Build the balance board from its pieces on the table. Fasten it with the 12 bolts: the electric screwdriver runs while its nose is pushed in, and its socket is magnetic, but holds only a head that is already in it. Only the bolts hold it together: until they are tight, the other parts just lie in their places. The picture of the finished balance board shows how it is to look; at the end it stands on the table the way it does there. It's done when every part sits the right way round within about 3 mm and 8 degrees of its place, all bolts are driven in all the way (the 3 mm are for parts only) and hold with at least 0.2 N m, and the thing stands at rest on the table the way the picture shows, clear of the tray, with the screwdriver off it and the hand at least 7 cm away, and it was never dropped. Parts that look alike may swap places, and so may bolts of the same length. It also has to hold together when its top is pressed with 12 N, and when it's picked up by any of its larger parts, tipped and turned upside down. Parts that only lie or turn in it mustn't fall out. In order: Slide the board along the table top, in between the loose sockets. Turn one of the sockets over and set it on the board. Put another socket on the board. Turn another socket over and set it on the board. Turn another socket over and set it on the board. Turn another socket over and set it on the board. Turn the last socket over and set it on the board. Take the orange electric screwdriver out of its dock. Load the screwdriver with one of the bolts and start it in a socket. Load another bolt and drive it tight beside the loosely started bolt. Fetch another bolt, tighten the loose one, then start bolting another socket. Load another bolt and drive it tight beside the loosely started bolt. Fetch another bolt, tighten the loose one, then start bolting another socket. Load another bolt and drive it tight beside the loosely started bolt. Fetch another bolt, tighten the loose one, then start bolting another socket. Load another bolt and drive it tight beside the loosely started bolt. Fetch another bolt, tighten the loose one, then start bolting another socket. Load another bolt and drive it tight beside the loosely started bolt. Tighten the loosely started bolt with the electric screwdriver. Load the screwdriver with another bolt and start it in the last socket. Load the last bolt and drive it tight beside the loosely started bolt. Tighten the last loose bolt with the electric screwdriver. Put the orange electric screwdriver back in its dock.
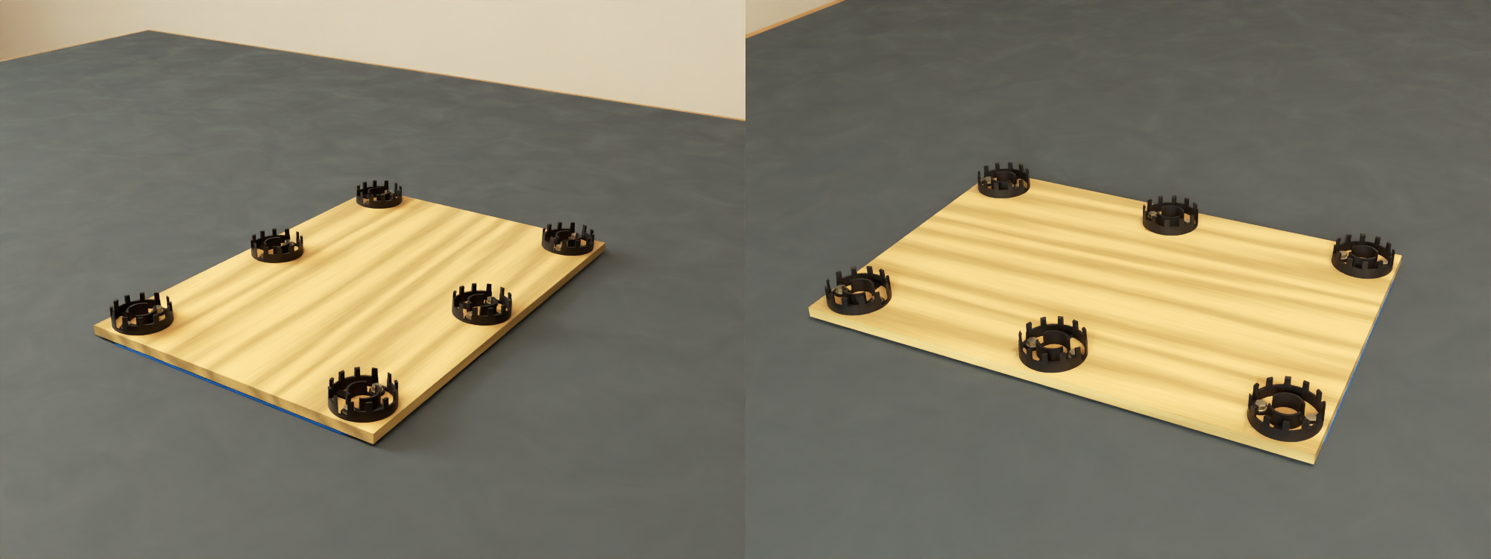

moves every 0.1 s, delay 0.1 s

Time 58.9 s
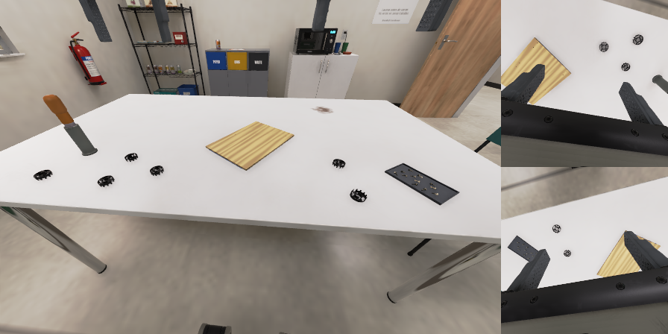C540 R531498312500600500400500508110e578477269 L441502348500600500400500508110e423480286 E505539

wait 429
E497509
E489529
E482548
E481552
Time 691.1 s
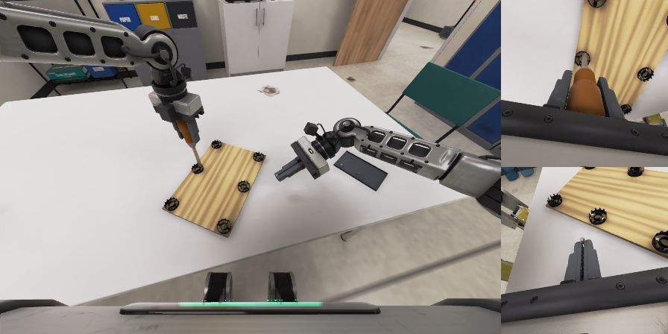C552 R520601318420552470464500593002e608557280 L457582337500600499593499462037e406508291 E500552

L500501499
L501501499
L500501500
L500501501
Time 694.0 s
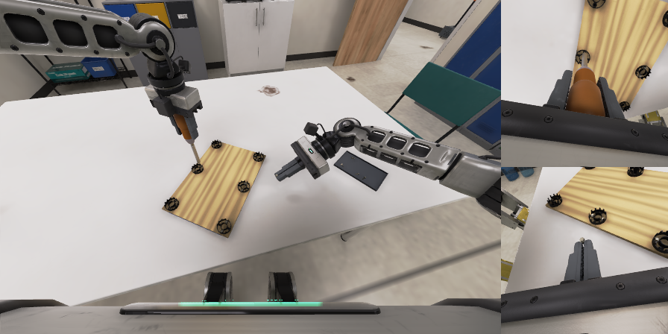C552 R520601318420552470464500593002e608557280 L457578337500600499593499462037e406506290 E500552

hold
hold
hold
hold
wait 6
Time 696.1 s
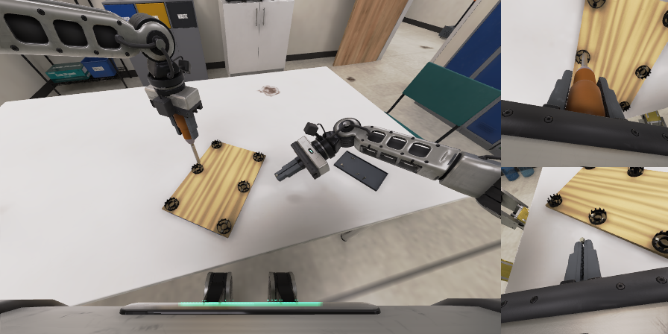C552 R520601318420552470464500593002e608557280 L457578337500600499593499462037e406506290 E500552

hold
hold
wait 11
L500501499
L500503499
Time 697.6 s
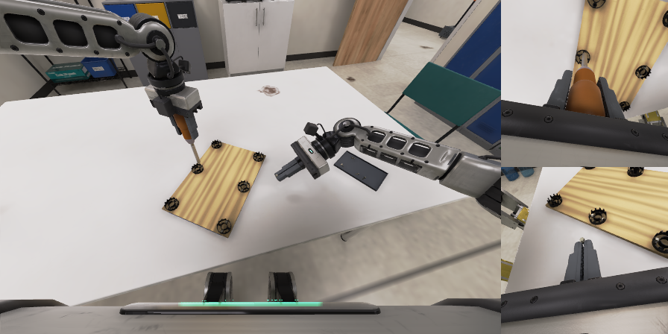C552 R520601318420552470464500593002e608557280 L457578337500600499593499462037e406506290 E500552

L500505500
L500505500
L500504500
L501502500
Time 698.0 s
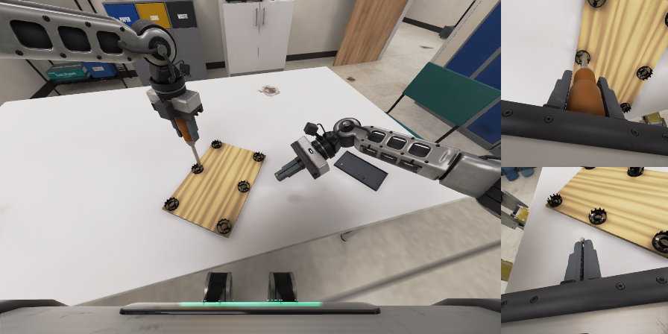C552 R520601318420552470464500593002e608557280 L457580337500600499593500462037e406507290 E500552

L500501500
L500501500e501497500
hold
hold
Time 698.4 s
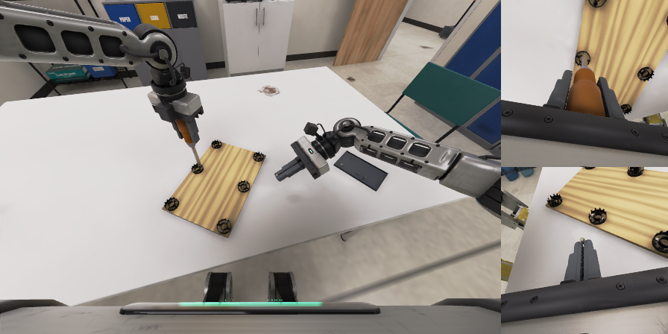C552 R520601318420552470464500593002e608556280 L457582337500600499593499462037e406507291 E500552

hold
hold
L500500500
hold
hold
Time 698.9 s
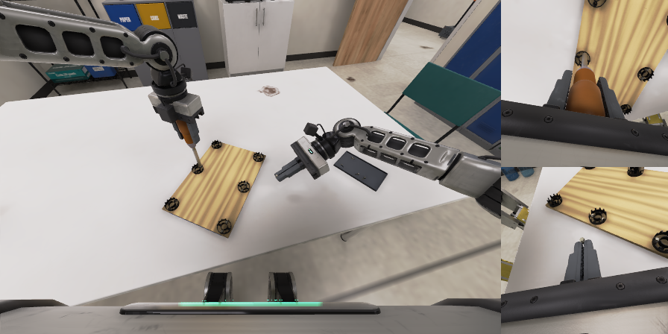C552 R520602318420552470464500593002e608557280 L457582337500600499593499462037e406507291 E500552

L500500500
L500501499
hold
hold
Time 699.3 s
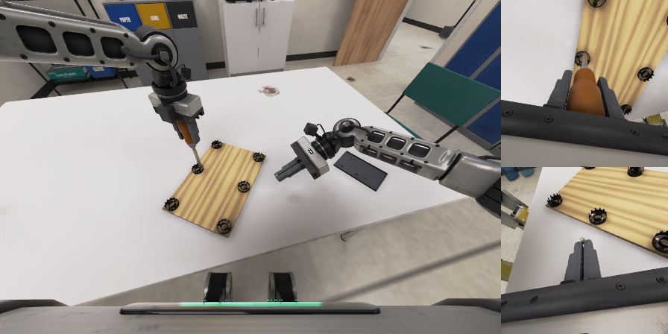C552 R520602318420552470464500593002e608557280 L458582337500600499593500462037e406507291 E500552

hold
hold
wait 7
L501500501
hold
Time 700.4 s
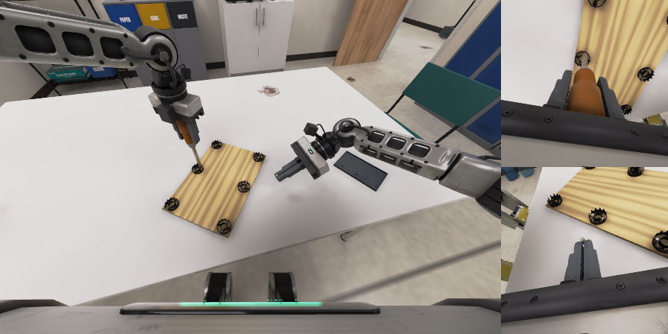C552 R520602318420552470464500593002e608557280 L457582337500600499593500462037e406507291 E500552

hold
L501500501
hold
L500501501
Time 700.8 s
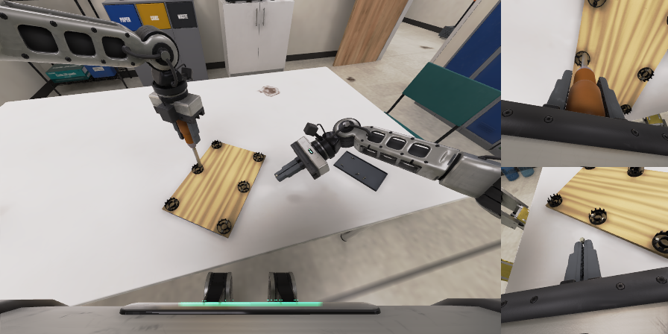C552 R520602318420552470464500593002e608557280 L458582337500600499593500462037e407507291 E500552

hold
hold
L500502501
hold
hold
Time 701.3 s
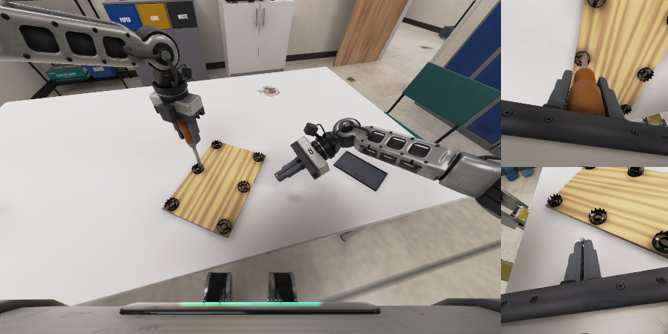C552 R520602318420552470464500593002e608557280 L458582337500600498593499462037e407508291 E500552

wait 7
L500500499
L500499498
L500500500
hold
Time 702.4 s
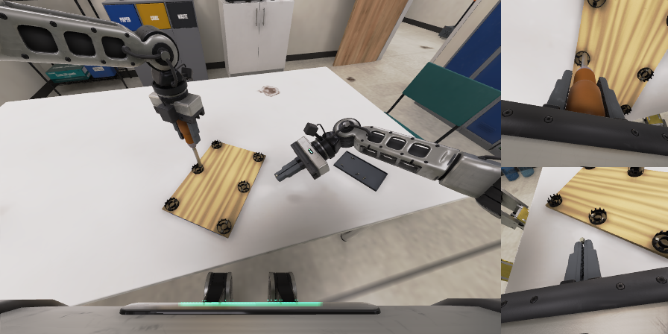C552 R520602318420552470464500593002e608557280 L458582337500600499593500462037e406507291 E500552

hold
L500500501
hold
hold
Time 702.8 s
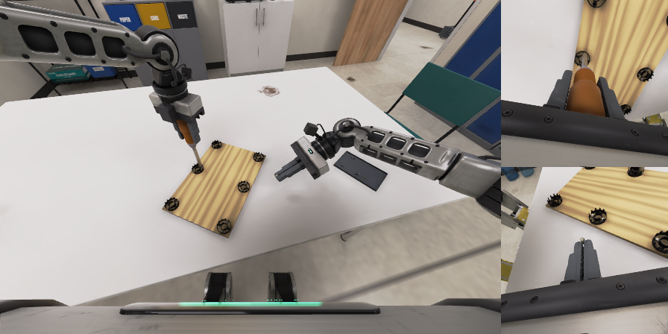C552 R520602318420552470464500593002e608557280 L458582337500600499593499462037e407508291 E500552

hold
L500501500
L501501500
hold
L501501501
hold
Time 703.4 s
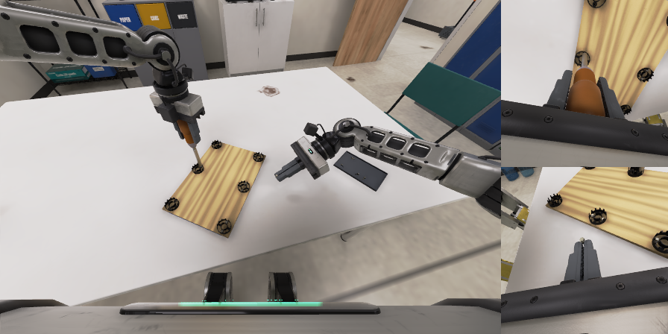C552 R520602318420552470464500593002e608557280 L458582337500600499593500462037e407508291 E500552

L500501501
L499501502
L498502501
L498502500
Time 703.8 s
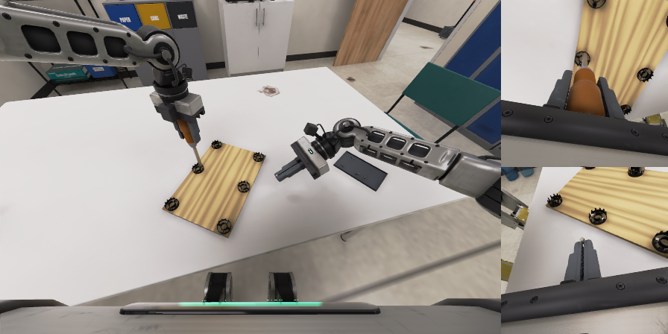C552 R520602318420552470464500593002e608557280 L458582338500600498593499462037e407508291 E500552

L499502499
L501502499
hold
hold
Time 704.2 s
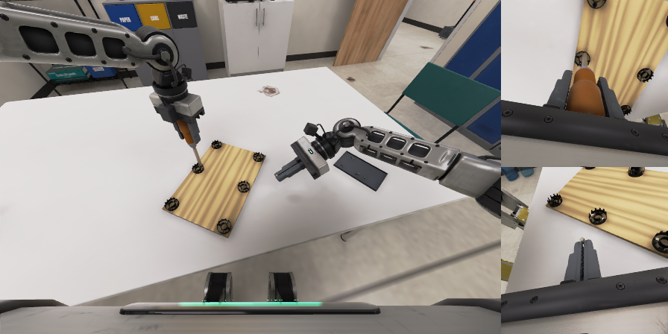C552 R520602318420552470464500593002e608557280 L458582337500600499593500462037e406508291 E500552

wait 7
L500501500
L500500499
L500499499
hold
L500500500
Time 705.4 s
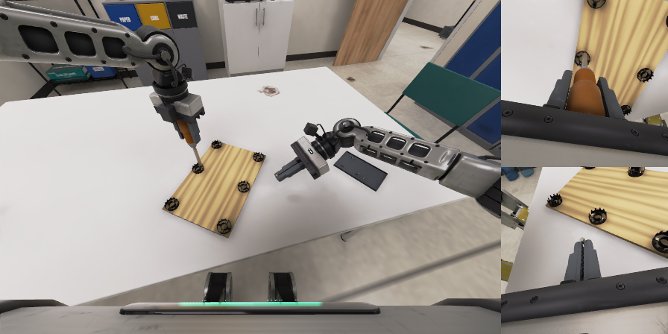C552 R520602318420552470464500593002e608557280 L458582337500600499593500462037e406508291 E500552

hold
hold
L500501500
hold
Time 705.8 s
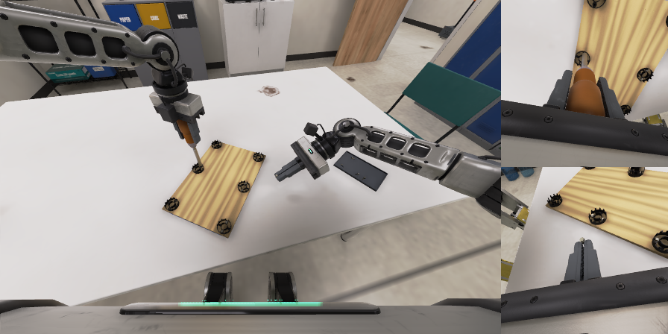C552 R520602318420552470464500593002e608557280 L458582337500600499593500462037e407508291 E500552

hold
hold
L500501501
hold
L499501501
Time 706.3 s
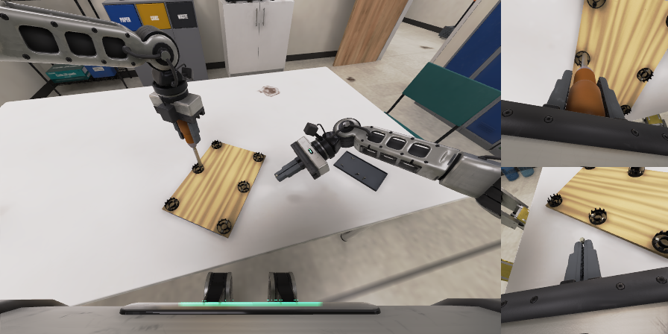C552 R520602318420552470464500593002e608557280 L458582337500600499593499462037e407508291 E500552

L498501500
hold
L499501499
L500502499
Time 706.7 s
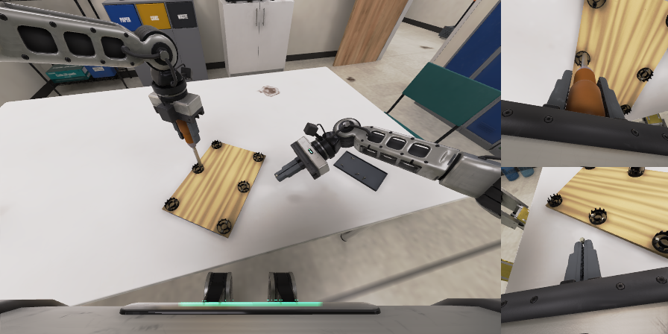C552 R520602318420552470464500593002e608557280 L458582337501600499593499462037e406508291 E500552

L501502499
L500502500
L500502501
hold
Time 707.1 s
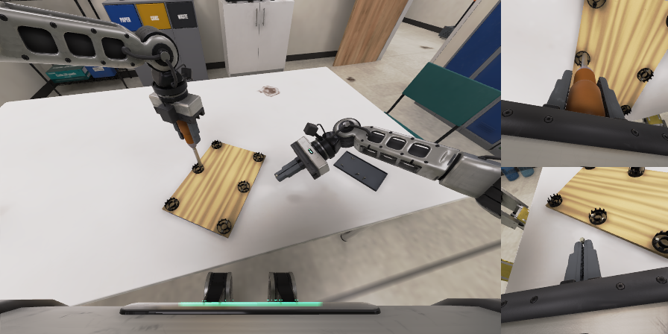C552 R520602318420552470464500593002e608557280 L458582337500600499593500462037e406508291 E500552

hold
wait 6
L499501500
L500499500
L501497499
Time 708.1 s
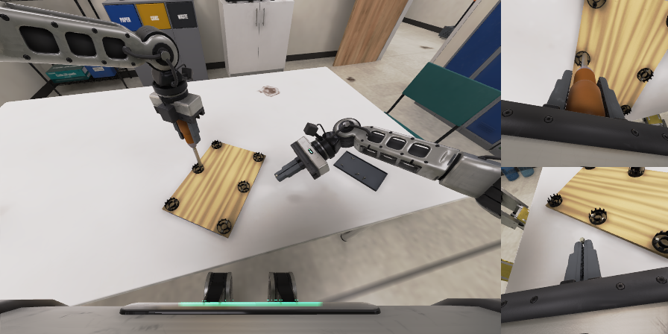C552 R520602318420552470464500593002e608557280 L458582337500600499593499462037e406508291 E500552

L501495499
L500492500
L500492501
L500493502
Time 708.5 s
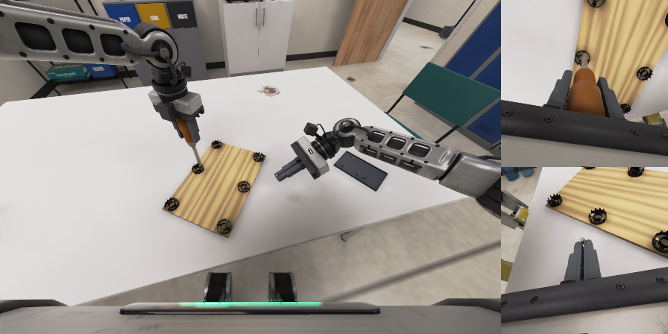C552 R520602318420552470464500593002e608557280 L458580337500600499593500462037e406507291 E500552

L500494501
hold
L500498500
hold
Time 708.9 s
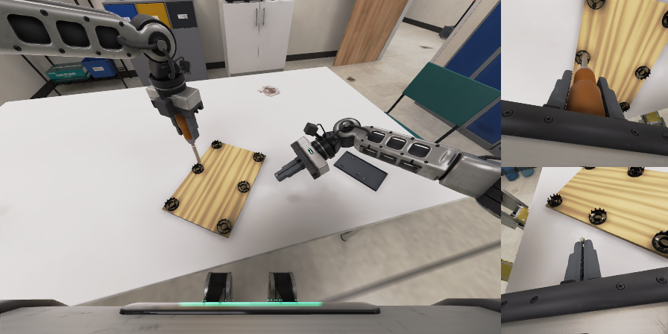C552 R520602318420552470464500593002e608557280 L458578338500600499593499462037e406506290 E500552

hold
hold
hold
hold
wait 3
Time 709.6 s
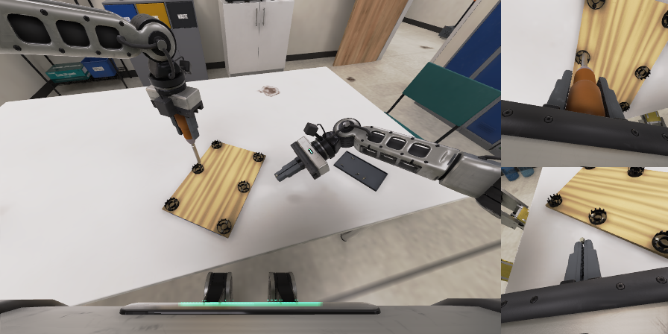C552 R520602318420552470464500593002e608557280 L458578338500600499593499462037e406506290 E500552

hold
hold
hold
hold
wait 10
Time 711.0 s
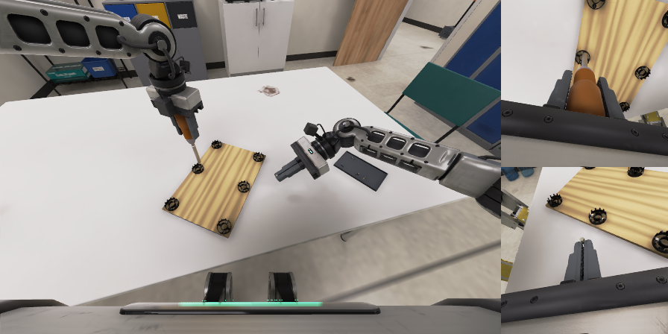C552 R520602318420552470464500593002e608557280 L458578338500600499593499462037e406506290 E500552

hold
hold
hold
hold
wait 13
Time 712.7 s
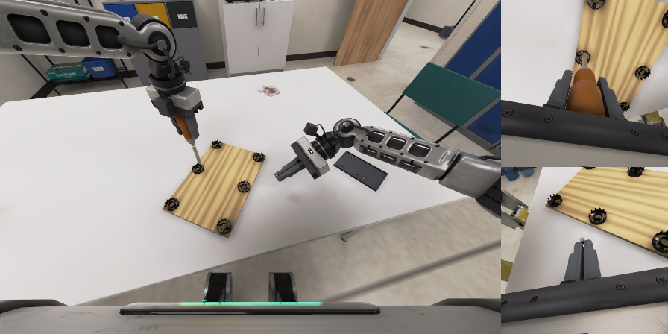C552 R520602318420552470464500593002e608557280 L458578338500600499593499462037e406506290 E500552

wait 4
L500501499
L501503498
L500504498
L500504499
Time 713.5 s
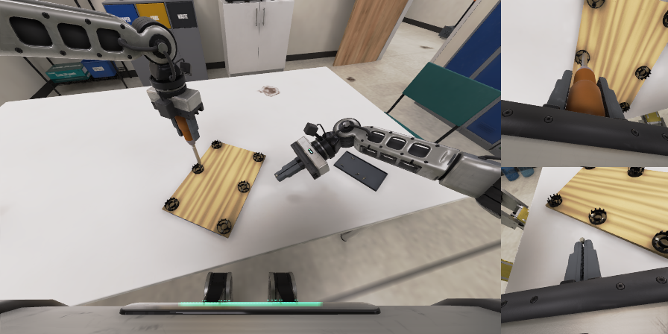C552 R520602318420552470464500593002e608557280 L458580337500600499593500462037e406507291 E500552

L500504500
L500503500
L500501500
L500500500
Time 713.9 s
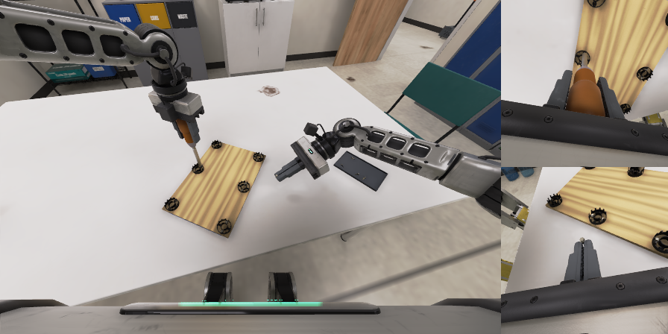C552 R520602318420552470464500593002e608557280 L458581337500600499593500462037e406508291 E500552

L500500500
L500500501
L500500500
L500500500
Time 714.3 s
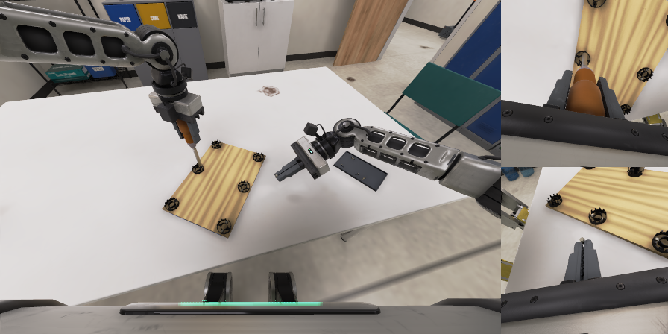C552 R520602318420552470464500593002e608557280 L458582337500600499593500462037e406508291 E500552

hold
L500500500
hold
hold
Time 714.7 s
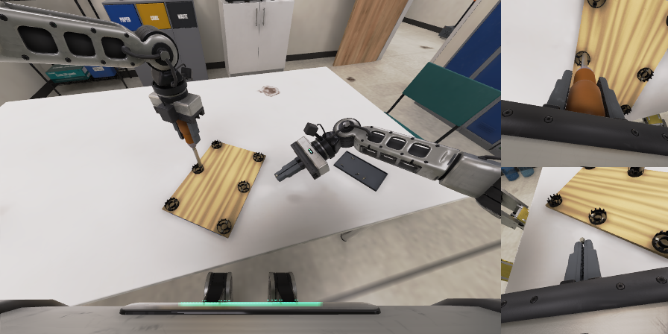C552 R520602318420552470464500593002e608557280 L458582337500600499593500462037e406508291 E500552

hold
L500501500
hold
hold
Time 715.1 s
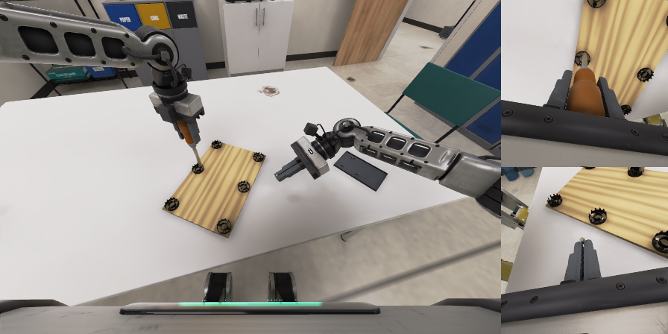C552 R520602318420552470464500593002e608557280 L458582337500600499593500462037e406508291 E500552

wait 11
L500502500
hold
L500503499
hold
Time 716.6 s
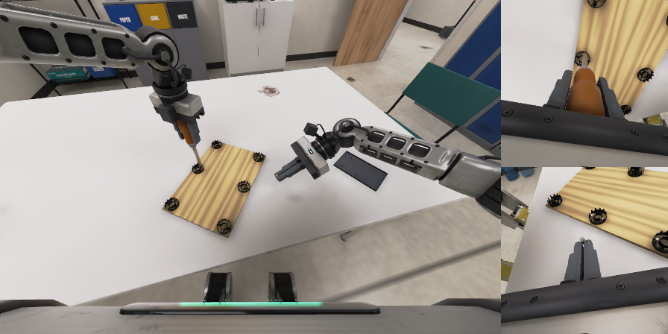C552 R520602318420552470464500593002e608557280 L458582337500600499593500462037e406508291 E500552

hold
L500502500
L499502501
hold
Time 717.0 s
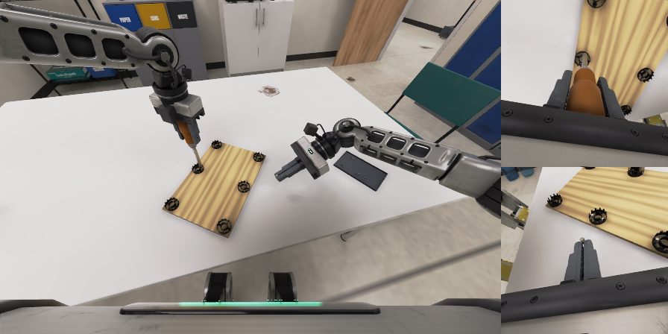C552 R520602318420552470464500593002e608557280 L458582337500600499593500462037e406508291 E500552

L498503500
L498503499
L499503499
L500503499
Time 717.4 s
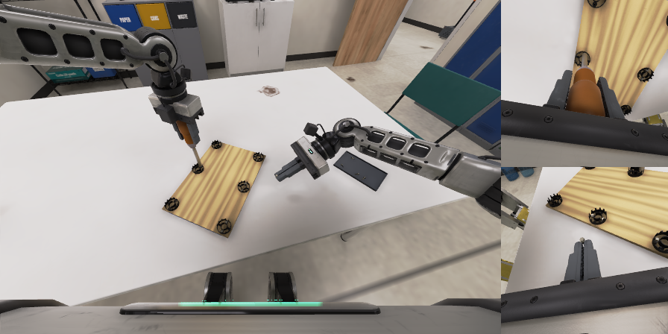C552 R520602318420552470464500593002e608557280 L457582337501600499593499462037e406508291 E500552

L501503500
L500503500
hold
L499504500
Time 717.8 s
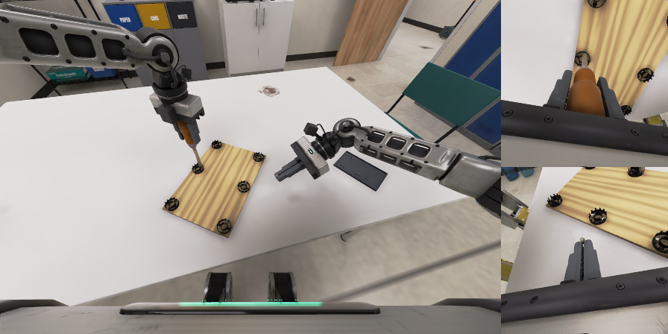C552 R520602318420552470464500593002e608557280 L458582337500600499593500462037e406508291 E500552

hold
hold
hold
hold
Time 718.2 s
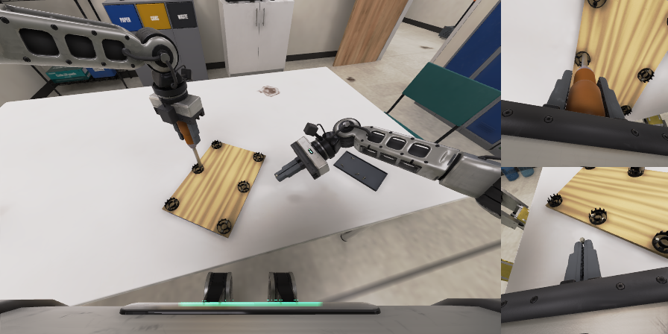C552 R520602318420552470464500593002e608557280 L458583337500600499593500462037e406508291 E500552

L500503500
hold
hold
hold
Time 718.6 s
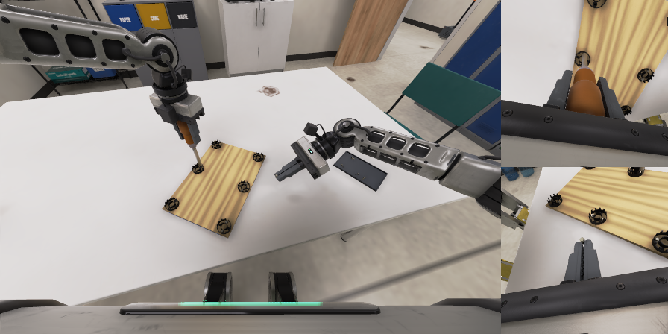C552 R520602318420552470464500593002e608557280 L458583337500600499593499462037e406508291 E500552

hold
hold
hold
hold
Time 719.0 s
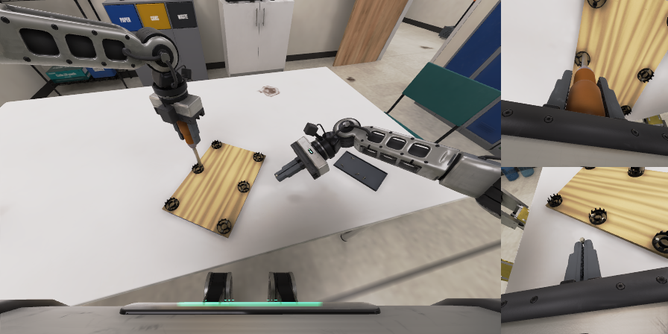C552 R520602318420552470464500593002e608557280 L458583337500600499593500462037e406508291 E500552

hold
hold
hold
hold
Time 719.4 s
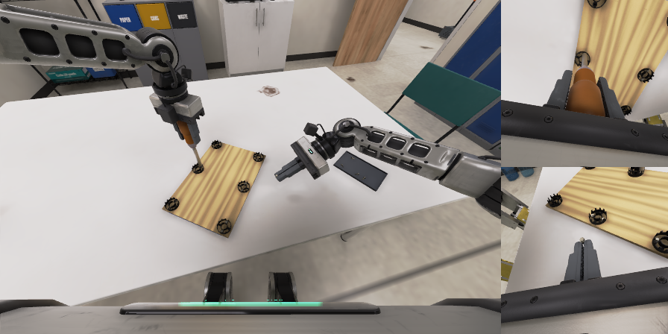C552 R520602318420552470464500593002e608557280 L458583337500600499593500462037e406508291 E500552

hold
hold
hold
hold
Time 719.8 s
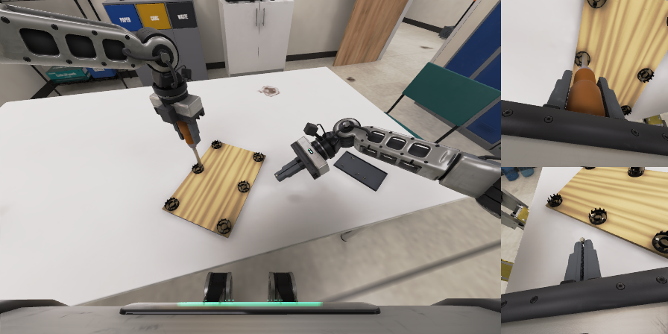C552 R520602318420552470464500593002e608557280 L458583337500600499593500462037e406508291 E500552

hold
hold
hold
hold
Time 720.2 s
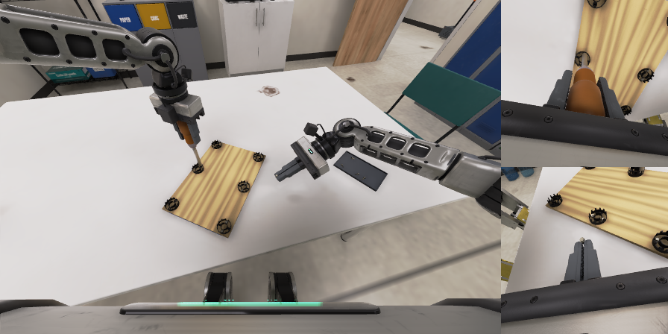C552 R520602318420552470464500593002e608557280 L458583337500600499593500462037e406508291 E500552

hold
hold
hold
hold
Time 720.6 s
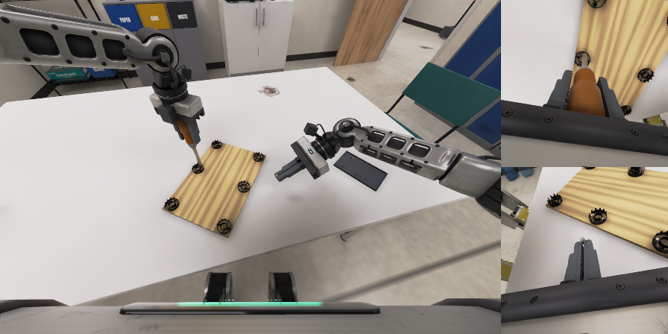C552 R520602318420552470464500593002e608557280 L458583337500600499593500462037e406508291 E500552

hold
hold
hold
hold
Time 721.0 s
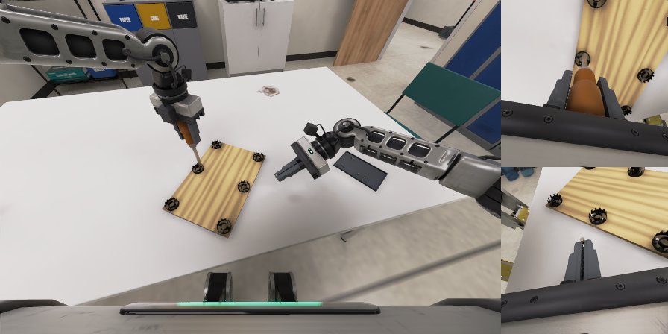C552 R520602318420552470464500593002e608557280 L458583337500600499593500462037e406508291 E500552

hold
hold
hold
hold
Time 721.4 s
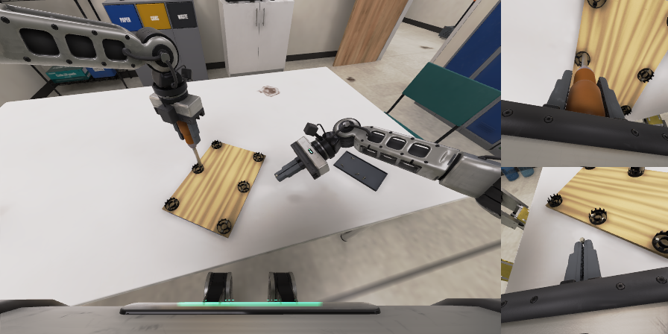C552 R520602318420552470464500593002e608557280 L458583337500600499593500462037e406508291 E500552

hold
hold
hold
hold
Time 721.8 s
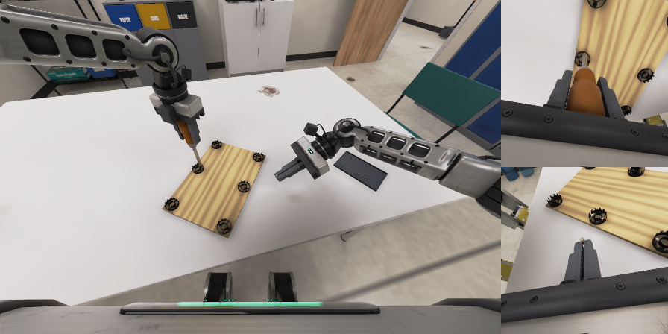C552 R520602318420552470464500593002e608557280 L458583337500600499593500462037e406508291 E500552

hold
hold
hold
hold
